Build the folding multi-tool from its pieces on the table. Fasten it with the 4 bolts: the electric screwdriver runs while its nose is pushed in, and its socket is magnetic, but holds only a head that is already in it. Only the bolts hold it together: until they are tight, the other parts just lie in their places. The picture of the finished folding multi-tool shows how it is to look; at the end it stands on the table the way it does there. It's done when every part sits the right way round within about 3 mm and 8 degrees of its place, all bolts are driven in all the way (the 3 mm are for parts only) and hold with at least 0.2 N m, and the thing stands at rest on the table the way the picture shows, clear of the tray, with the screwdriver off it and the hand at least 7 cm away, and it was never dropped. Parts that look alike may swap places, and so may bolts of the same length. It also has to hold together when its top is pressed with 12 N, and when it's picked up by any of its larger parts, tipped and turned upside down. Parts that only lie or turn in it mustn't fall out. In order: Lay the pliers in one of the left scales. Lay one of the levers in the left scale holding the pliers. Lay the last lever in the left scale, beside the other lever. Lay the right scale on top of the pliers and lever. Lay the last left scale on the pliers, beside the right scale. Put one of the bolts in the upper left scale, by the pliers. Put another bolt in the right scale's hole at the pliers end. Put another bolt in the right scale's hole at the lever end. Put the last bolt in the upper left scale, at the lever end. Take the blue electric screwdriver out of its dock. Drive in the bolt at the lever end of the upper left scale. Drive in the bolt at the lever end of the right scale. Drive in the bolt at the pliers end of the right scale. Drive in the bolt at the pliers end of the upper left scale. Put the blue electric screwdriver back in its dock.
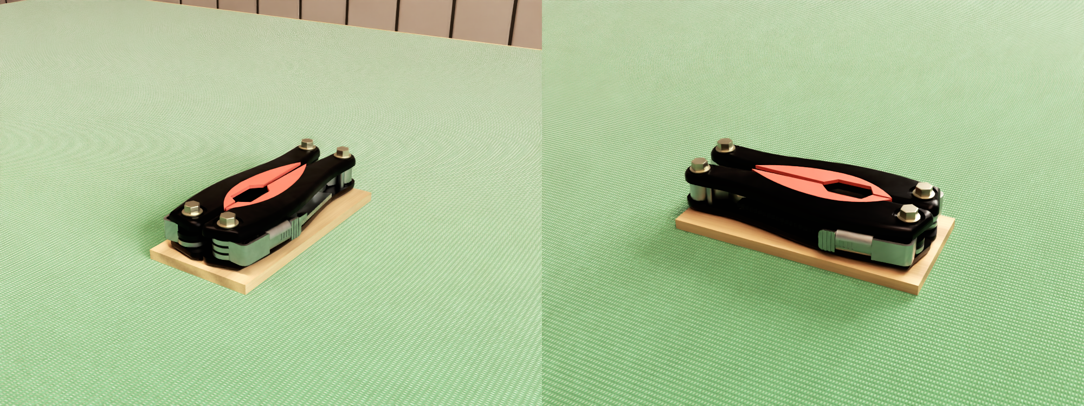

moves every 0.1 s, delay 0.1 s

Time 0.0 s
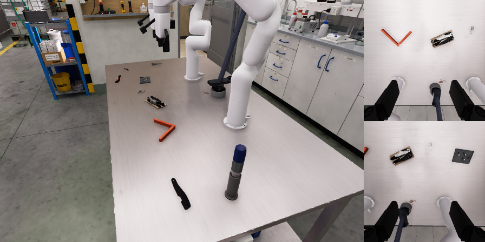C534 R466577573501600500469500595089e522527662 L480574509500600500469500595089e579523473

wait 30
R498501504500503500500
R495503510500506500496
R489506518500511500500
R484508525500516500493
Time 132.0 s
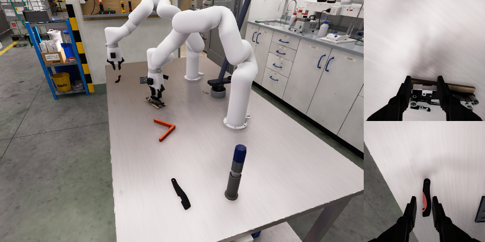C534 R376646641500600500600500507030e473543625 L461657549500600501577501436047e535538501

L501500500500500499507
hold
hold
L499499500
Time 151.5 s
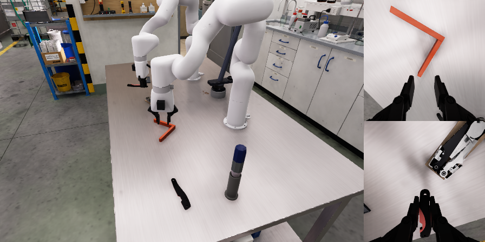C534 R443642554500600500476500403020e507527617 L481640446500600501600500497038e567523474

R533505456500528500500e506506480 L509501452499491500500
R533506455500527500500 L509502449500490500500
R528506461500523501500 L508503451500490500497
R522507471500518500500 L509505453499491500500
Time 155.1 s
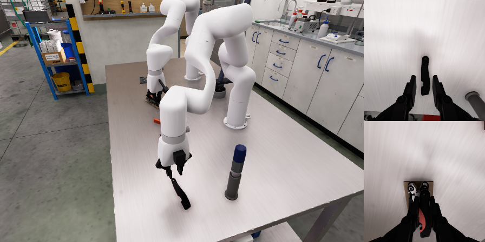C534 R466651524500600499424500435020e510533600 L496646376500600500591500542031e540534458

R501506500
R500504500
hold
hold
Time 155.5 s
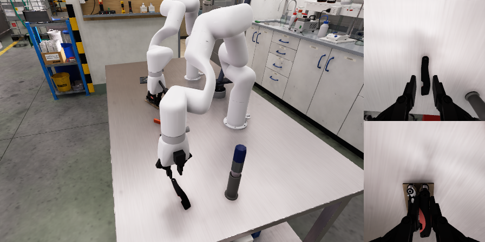C534 R466653524500600500424500435020e509534599 L496646376500600500591500542031e540534458

hold
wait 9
R500501500
R500502500500500499500
R500502500
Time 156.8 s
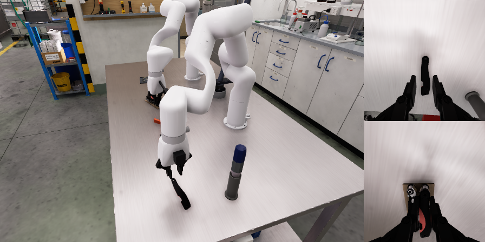C534 R466653524500600500424500435020e509534599 L496646376500600500591500542031e540534458

R500501500
R501501499
R500502500
R500502500
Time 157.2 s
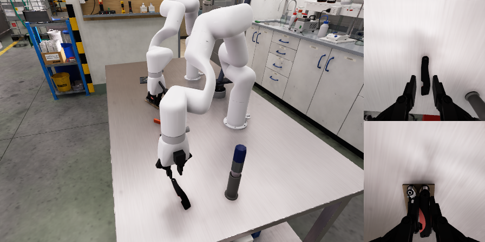C534 R466654524501600500424501435020e509534598 L496646376500600500591500542031e540534458

R500502501
R500502500499499500500
hold
R500502501500501500500
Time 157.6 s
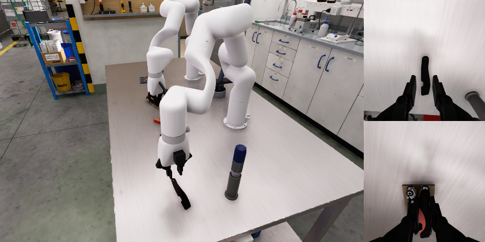C534 R466655524501600500424501435020e509534598 L496646376500600500591500542031e540534458

R501502501
R501501501500500500500
R501501500
R500502501
R499502501500501499500
R499502500
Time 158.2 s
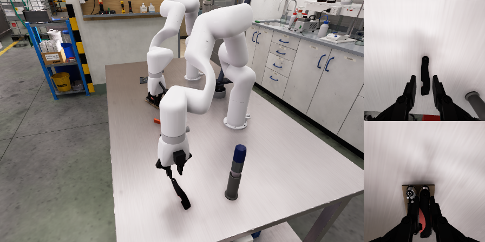C534 R466655524501600499424500435020e509534598 L496646376500600500591500542031e540534458

R500502500
R500501501500500500500
R501501502500499500500
R500501502
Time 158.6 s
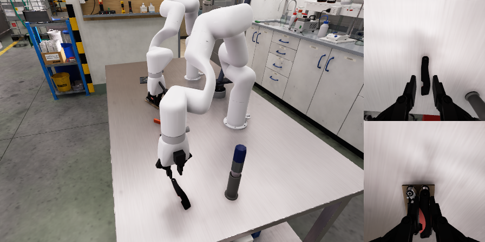C534 R466655524501600499424500435020e509534598 L496646376500600500591500542031e540534458

R499501501501500500500
R500502501
R501502500
hold
R500502501
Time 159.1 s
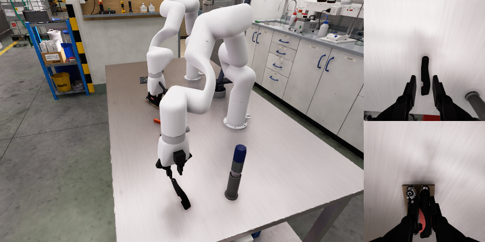C534 R466655524501600500424501435020e509534598 L496646376500600500591500542031e540534458

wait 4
Re494500503
hold
R500501500
hold
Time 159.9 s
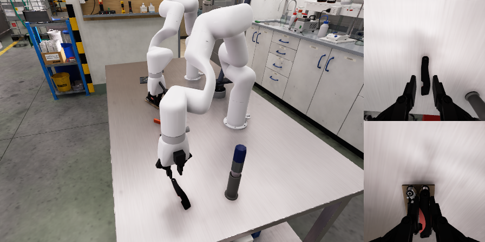C534 R466655524501600500424501435020e507534599 L496646376500600500591500542031e540534458

R500500499500500500514
R500500499500500500508
hold
hold
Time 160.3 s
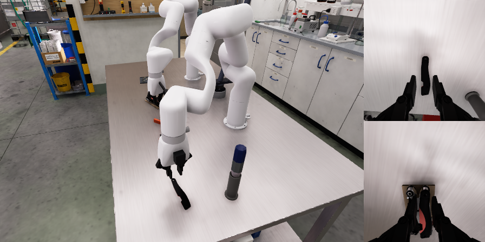C534 R466655524501600500424501435028e507534599 L496646376500600500591500542031e540534458

hold
R500498500
R500494500
R500489500
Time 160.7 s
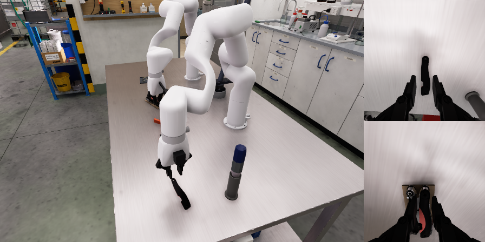C534 R466654524501600500424501435028e507534599 L496646376500600500591500542031e540534458

R500486500
R500483499
R500484499
R499486499
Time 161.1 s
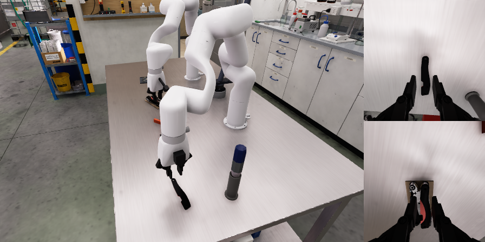C534 R466648524501600500424501435028e509532602 L496646376500600500591500542031e540534458

R499493501
R500498501
hold
hold
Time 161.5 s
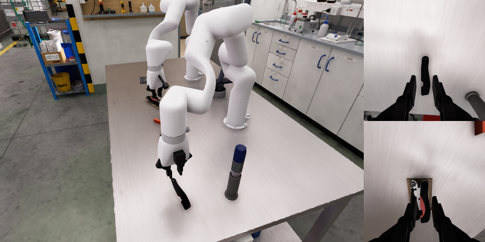C534 R466645523501600500424501435028e509531604 L496646376500600500591500542031e540534458

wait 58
L500501500
L501504500
L501511501
L501519502
L500523502
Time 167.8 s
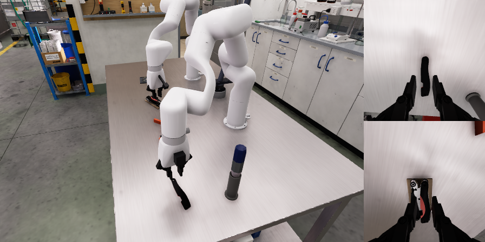C534 R466645523501600500424501435028e509531603 L496648375500600500591500542031e539535457

L499523501
L499518500499500500500
L500513502
L501505500
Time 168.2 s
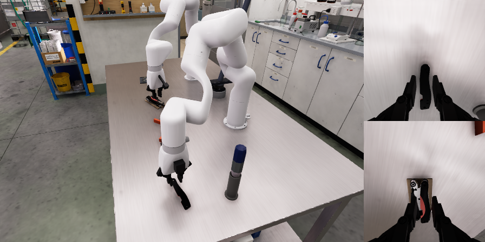C534 R466645523501600500424501435028e509531603 L496657376500600500591499542031e535538455

hold
L500500500
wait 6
L500501500
L499503500
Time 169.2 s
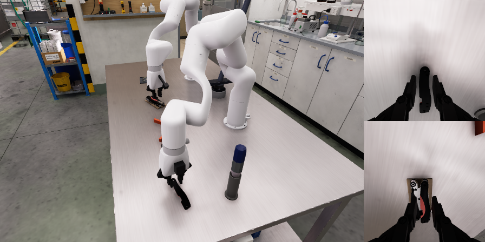C534 R466645523501600500424501435028e509531603 L496658376500600500591500542031e535539455

L499505500
L500504500
L500503500
hold
